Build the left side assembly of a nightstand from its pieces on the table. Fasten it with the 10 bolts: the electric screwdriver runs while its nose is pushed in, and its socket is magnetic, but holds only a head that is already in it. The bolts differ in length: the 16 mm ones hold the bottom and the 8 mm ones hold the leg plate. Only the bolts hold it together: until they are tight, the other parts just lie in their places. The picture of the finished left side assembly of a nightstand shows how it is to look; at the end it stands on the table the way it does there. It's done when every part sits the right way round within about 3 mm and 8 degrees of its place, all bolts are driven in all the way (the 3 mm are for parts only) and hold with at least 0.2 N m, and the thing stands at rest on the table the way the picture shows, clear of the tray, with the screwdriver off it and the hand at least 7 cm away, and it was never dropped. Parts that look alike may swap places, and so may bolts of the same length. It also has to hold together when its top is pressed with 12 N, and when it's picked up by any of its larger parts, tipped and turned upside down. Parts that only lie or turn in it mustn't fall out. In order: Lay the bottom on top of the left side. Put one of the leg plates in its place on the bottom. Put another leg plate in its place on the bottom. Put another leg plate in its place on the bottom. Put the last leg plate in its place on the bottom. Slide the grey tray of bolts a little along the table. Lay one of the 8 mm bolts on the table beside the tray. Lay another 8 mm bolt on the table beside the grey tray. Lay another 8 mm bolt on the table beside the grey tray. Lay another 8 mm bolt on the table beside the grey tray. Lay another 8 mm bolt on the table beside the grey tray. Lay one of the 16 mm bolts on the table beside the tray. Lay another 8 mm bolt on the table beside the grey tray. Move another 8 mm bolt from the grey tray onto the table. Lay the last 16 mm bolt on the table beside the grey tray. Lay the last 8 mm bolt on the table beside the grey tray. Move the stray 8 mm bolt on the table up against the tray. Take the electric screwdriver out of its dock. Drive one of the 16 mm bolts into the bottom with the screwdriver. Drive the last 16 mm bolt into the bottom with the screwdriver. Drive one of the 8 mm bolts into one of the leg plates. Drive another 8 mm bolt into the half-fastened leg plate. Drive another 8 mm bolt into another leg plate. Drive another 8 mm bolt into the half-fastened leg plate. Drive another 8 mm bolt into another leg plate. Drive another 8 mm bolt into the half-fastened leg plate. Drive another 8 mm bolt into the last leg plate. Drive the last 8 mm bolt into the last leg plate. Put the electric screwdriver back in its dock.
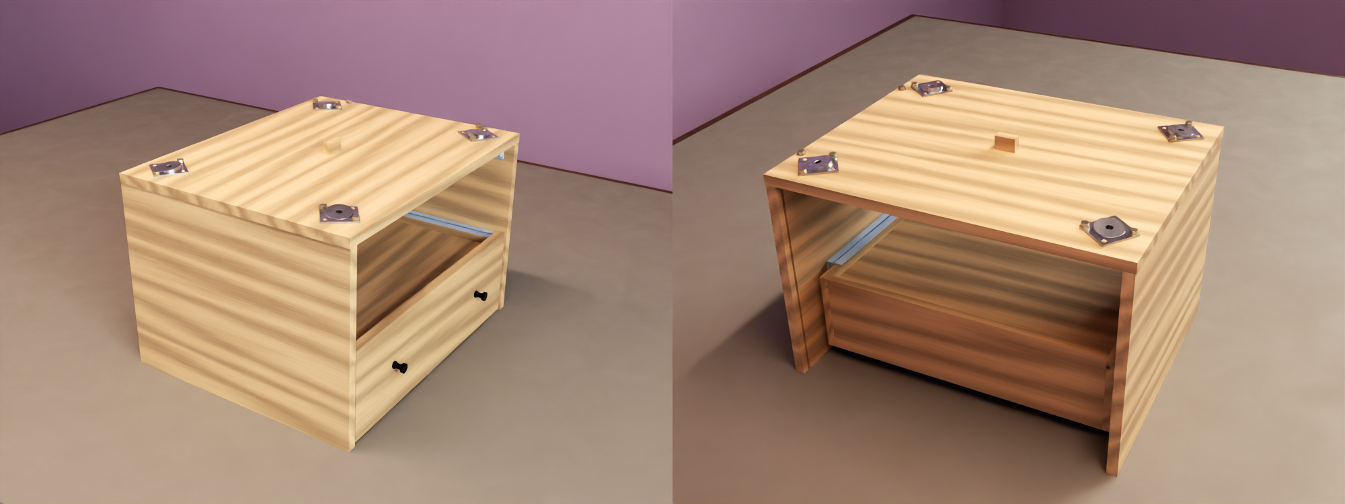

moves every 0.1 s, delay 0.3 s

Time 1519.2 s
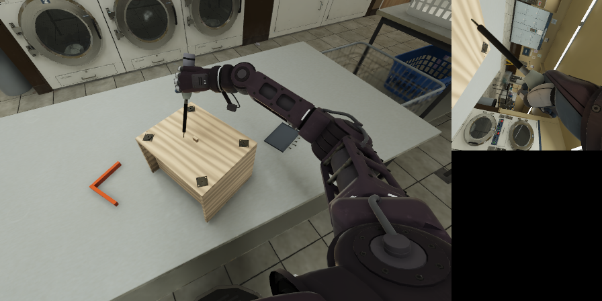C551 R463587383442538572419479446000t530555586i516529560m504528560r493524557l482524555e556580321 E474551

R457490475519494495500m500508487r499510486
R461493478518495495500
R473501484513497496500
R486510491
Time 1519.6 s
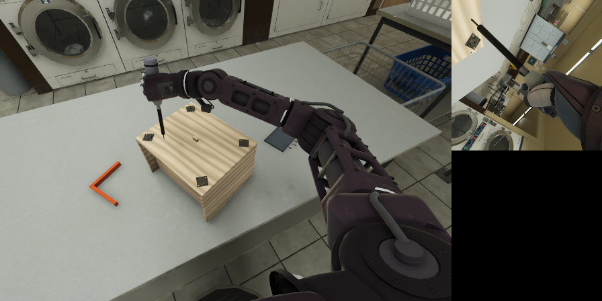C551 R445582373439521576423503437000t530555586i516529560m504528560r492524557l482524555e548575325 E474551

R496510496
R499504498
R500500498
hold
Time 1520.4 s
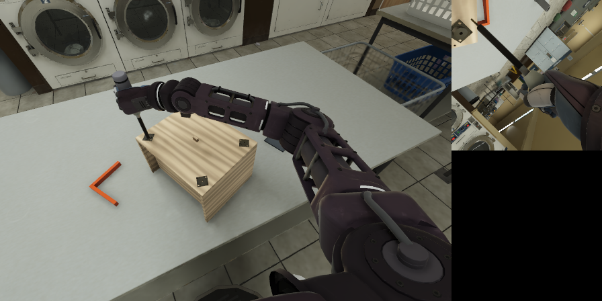C551 R433583367436510576426518435000t530555586i516529560m504528560r492524557l482524555e540577326 E474551

hold
Rt498504498
hold
Rm500509487
hold
Rl500510484
Rm499509488
hold
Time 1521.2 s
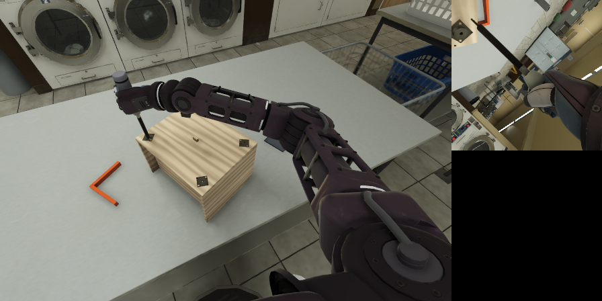C551 R433583367436510576426518435000t530555585i516529560m505528560r492524557l482524555e540577326 E474551

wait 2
Rr500510487
R497499504499499500500t499504498
R495499510
R494499514
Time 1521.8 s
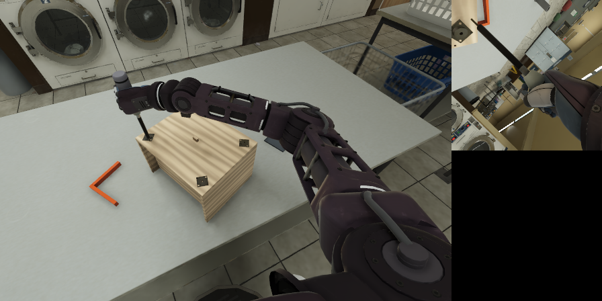C551 R433583367436510576426518435000t530555585i516529560m504528560r492524557l482524555e540577326 E474551

R494500514500500501500r499510486
R494500513
R494501512
R494500513t498505497m500509487l499509483
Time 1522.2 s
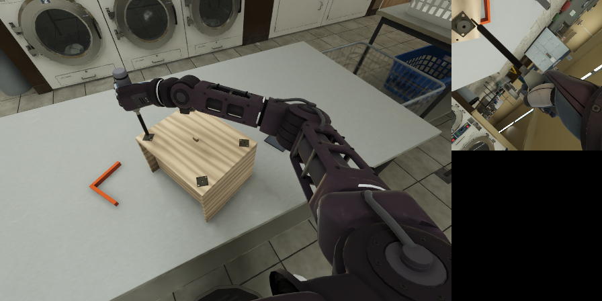C551 R431584371435510575427517434000t530555586i516529560m504528560r493525557l483524555e537575327 E474551

R493500513499500500500
R494502510r498510486
R496504506
R498503502
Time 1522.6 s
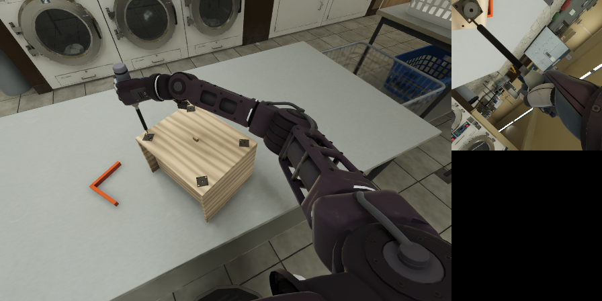C551 R429584377435510575426516434000t530555586i516529560m504528560r493525557l482524555e531577326 E474551

hold
hold
hold
hold
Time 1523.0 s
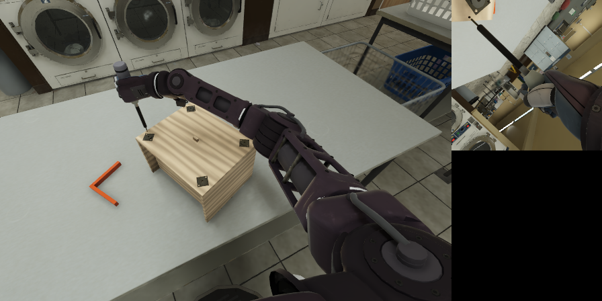C551 R427586381435510575427516434000t530555586i516529560m504528560r492525557l482524555e526579325 E474551

R500499498500500500500r499510486
hold
hold
Rm501509487
hold
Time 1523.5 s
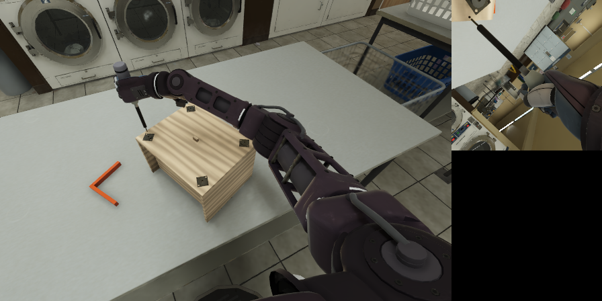C551 R427586381435510575426516434000t530555586i516529560m504528560r492525557l482524555e526579325 E474551

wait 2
R499499499
Rm500509487
R499500499
R500501498l500510484
Rm499509487
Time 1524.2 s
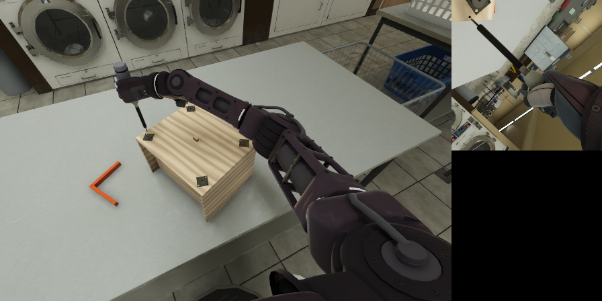C551 R427586381435510575426515434000t530555586i516529560m505528560r493525557l482524555e526579325 E474551

R500500498
R500501498
R500502498
R500502498
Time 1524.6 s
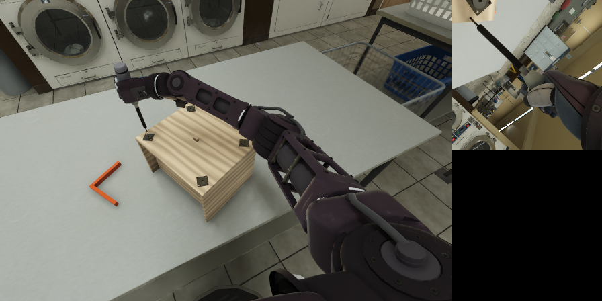C551 R427586381435510575426515434000t530555586i516529560m505528560r493525557l483524555e526580324 E474551

R499503498l499509484
R499503498
R500503499
R500502499
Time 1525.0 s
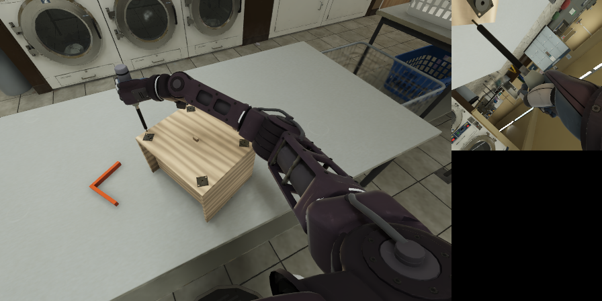C551 R427588381435510575426516434000t530555586i516529560m504528560r493525557l483524555e526580324 E474551

R500501498
R500501498
R500502498
R500499498m500509488
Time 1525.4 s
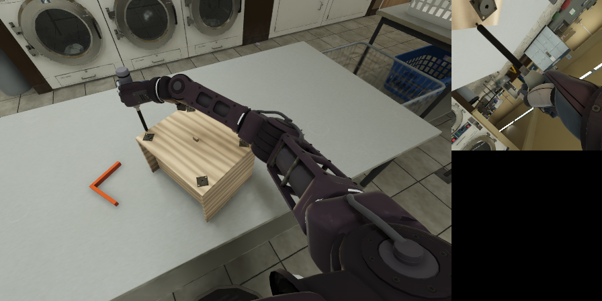C551 R427589381435510575426516434000t530555586i516529560m504528560r493525557l482524555e526581324 E474551

R499499498
R499499499
hold
Ri502509485r500510486
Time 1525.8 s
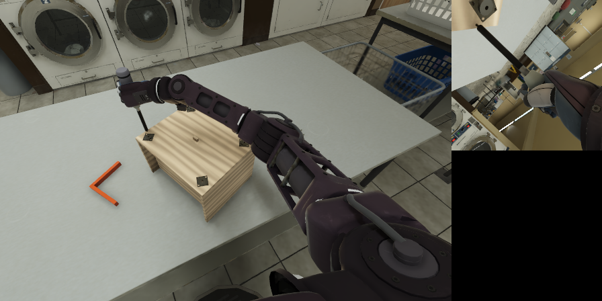C551 R427589381435510575426516434000t530555586i516529560m504528560r492525557l482524555e526582324 E474551

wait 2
Rm501509487r499510486
hold
R499501498
R499503498
hold
R500503498i501509485m500509487
R500503498l500510484
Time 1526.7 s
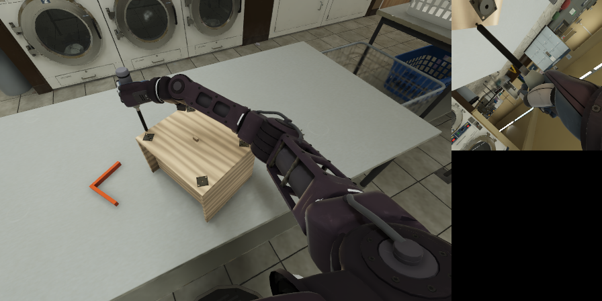C551 R427589381435510575426516434000t530555586i517530560m505528560r493525557l482524555e525582324 E474551

R500504498
hold
Rm499509487r498510486
R499504498
hold
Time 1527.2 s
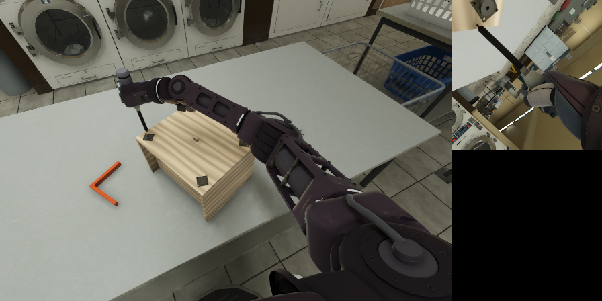C551 R427590381435510575426516434000t530555586i516530560m505528560r493525557l483524555e525582324 E474551

Rt498504497
hold
R500504498i502509485
hold
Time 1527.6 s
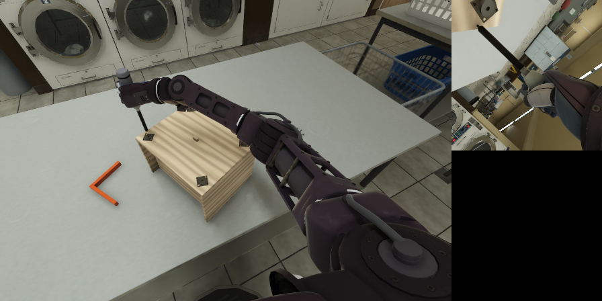C551 R427590381435510575426516434000t530555586i516530560m504528560r492525557l482524555e525582324 E474551

Rr499510486
R499504498m501509487
Rl499509484
R500504498
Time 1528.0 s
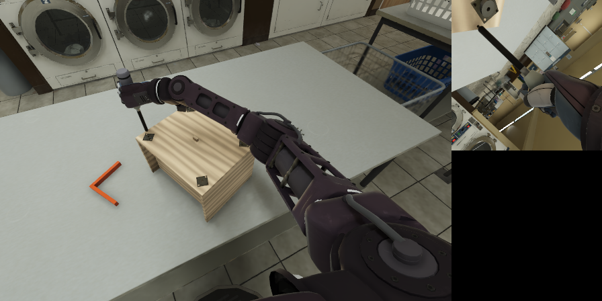C551 R427590381435510575426516434000t530555585i516530560m504528560r492525557l482524555e525582324 E474551

R500504498
hold
Rr500510486
R500505498t498503498
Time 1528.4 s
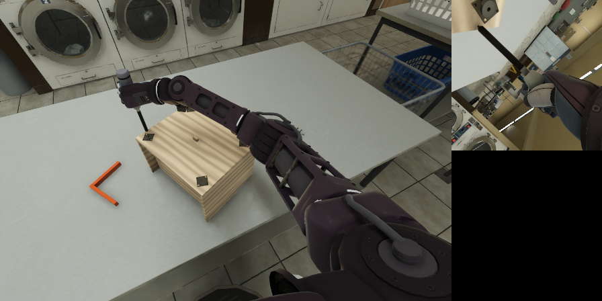C551 R427590381435510575426516434000t530555585i516530560m505528560r492525557l482524555e525582324 E474551

hold
hold
Rm500509487
Rt498503499
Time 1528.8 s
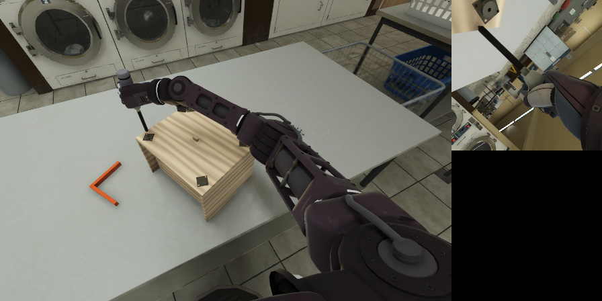C551 R427591381435510575426516434000t530555585i516530560m505528560r493525557l482524555e525582323 E474551

hold
Rr499510485
R499505498
Rt498504498
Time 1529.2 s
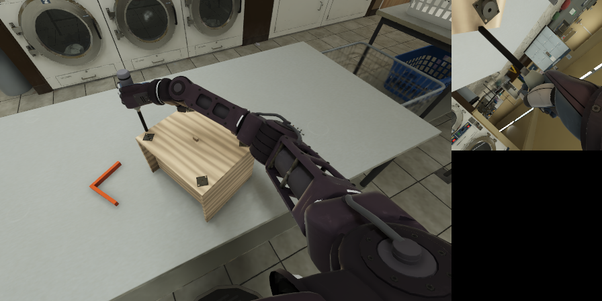C551 R427591381435510575426516434000t530555585i516530560m505528560r493525557l482524555e525583323 E474551

Rm499509487
hold
hold
hold
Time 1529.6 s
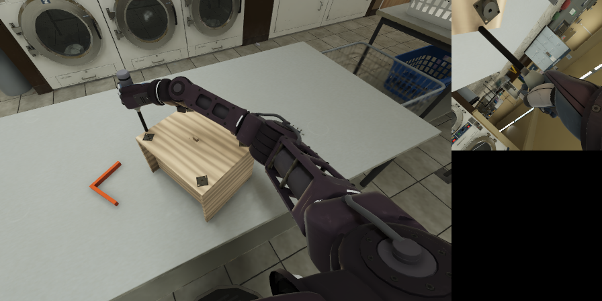C551 R427591381435510575426516434000t530555586i516530560m505528560r493524557l482524555e525583323 E474551

R500504498
Rr498510486
hold
Rm500509487
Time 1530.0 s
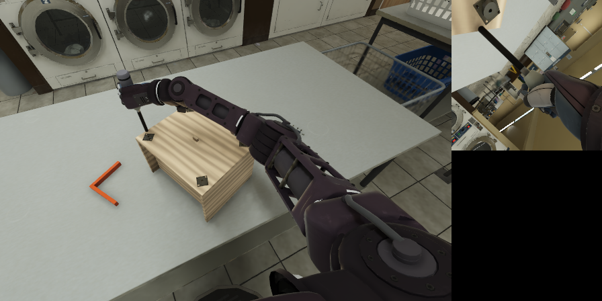C551 R427591381435510575426516434000t530555586i516530560m504528560r493524557l482524555e525583323 E474551

Rl500510484
Rr499510486
Rt499504497m501509487e469540470
hold
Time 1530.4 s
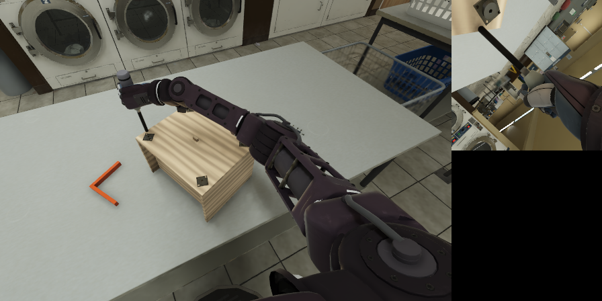C551 R427591381435510575426516434000t530555586i516530560m504528560r492524557l482524555e525583323 E474551

hold
Rt498504498i502509485r499510486
hold
hold
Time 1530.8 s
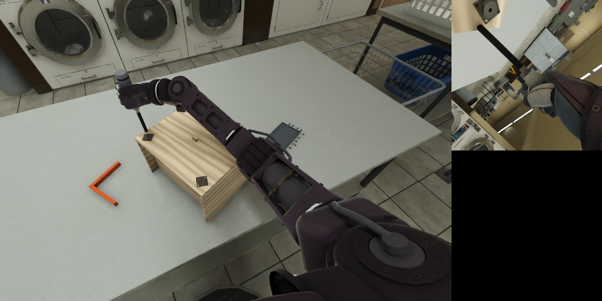C551 R427591380434510575427516433000t530555585i516530560m505528560r492524557l482524555e518591317 E474551

R500504499
Rt498501500
R500505498
Rm500509487
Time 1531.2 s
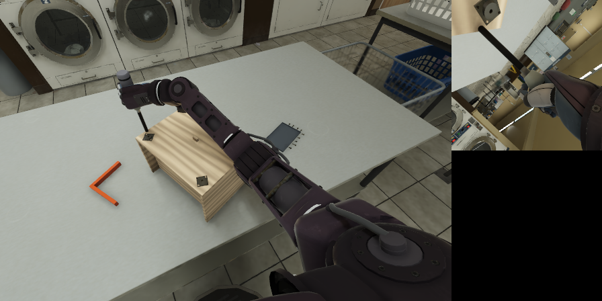C551 R427591381435510575426516434000t530555585i517529560m505528560r492524557l482524555e517592316 E474551

Rt498501499
Rt499501499
hold
Rr499511488
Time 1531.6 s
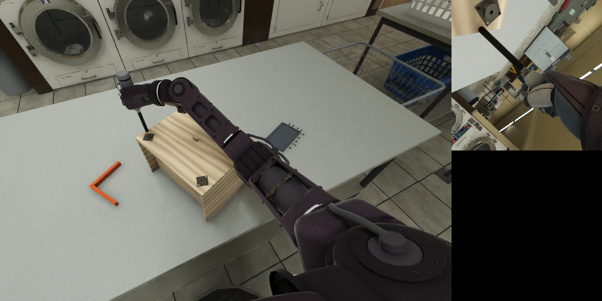C551 R427592381434510575427515434000t530554586i517530560m505528560r493524556l482524555e517592316 E474551

hold
Rm499508487
R500502499l499509484
R500499498
R500495498r499511489
R502489497m500508487
R503485495
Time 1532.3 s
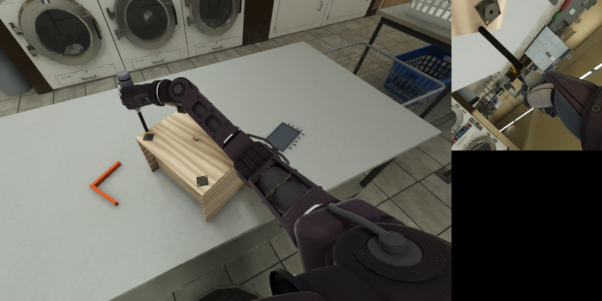C551 R427591381435510575426515434000t530553586i517530560m504528560r493524555l482524555e517592316 E474551

R503488495
hold
hold
Rr499511489
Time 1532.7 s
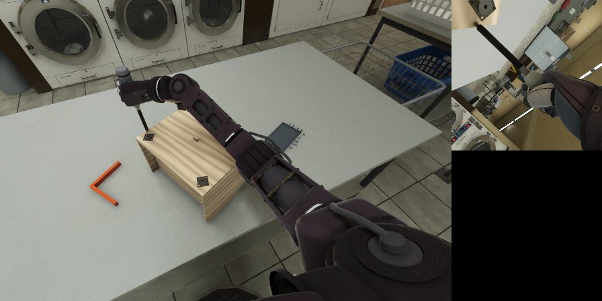C551 R428588380435510575426515434000t530553586i517530560m504528560r493524556l482524555e519592316 E474551

hold
Ri501509484m501508487
hold
Rr499511490
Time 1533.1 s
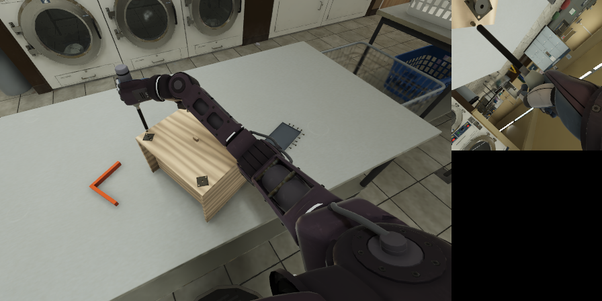C551 R428587380435510575426516434000t530553586i517530560m504528560r493524556l482524555e519592317 E474551

hold
Rt498502499
Rm500508487
Rt498503499l500509483
Rt499502499
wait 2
Rr498511490
hold
Rt498502499
Rm499508487
Rr499510488
Rt498503499
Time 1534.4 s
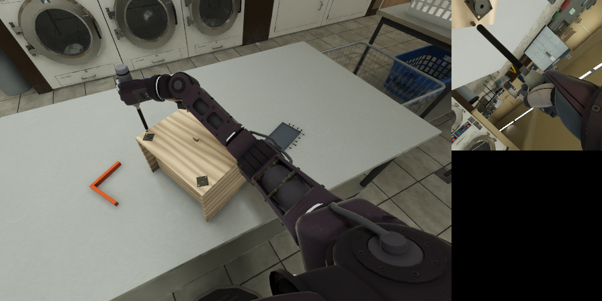C551 R428587380435510575426516434000t530554586i516529560m505528560r492525557l482524555e519592317 E474551

hold
hold
Rt498504498i502509485r499510487l499509483
hold
Rt498503498m500508486
Rt499502499
Rt499501499
hold
Rr499510487
hold
Rl500509483
Rm501508487
Rr499510486
hold
hold
hold
hold
Rm500508487
hold
hold
hold
Rm499509487
hold
hold
hold
hold
hold
Rr499510486
hold
hold
Rm500509488
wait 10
Ri501509485
Rm501508487
hold
Rr499510485
Rt499502499
hold
Rt498503499
Rm500509488
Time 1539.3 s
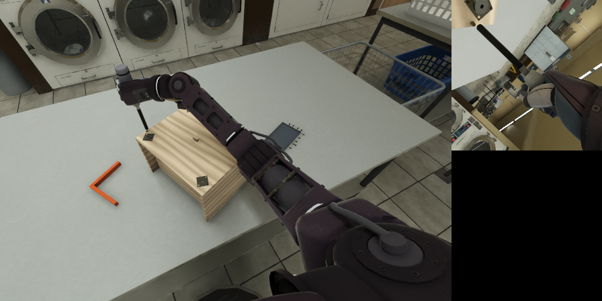C551 R428587380435510575426516434000t530553586i516529560m505528560r493524557l482524555e519592317 E474551

hold
Rt498504498
R499494498r499511488
R499484498m499508487
R500474498
R500468498t497504498
R500473498
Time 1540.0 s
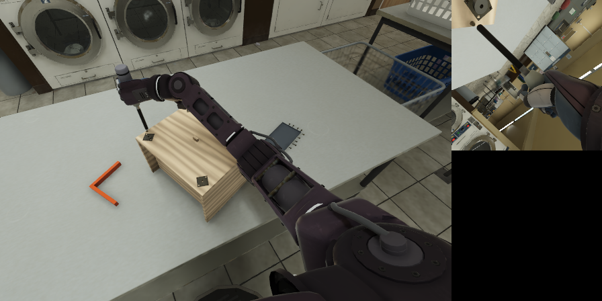C551 R428586380435510575426515434000t530554586i516530560m505528560r493524555l482524555e519591317 E474551

R499484498r499511489
Rt498505497i502509485
R499499498500500500500
Rt499502499
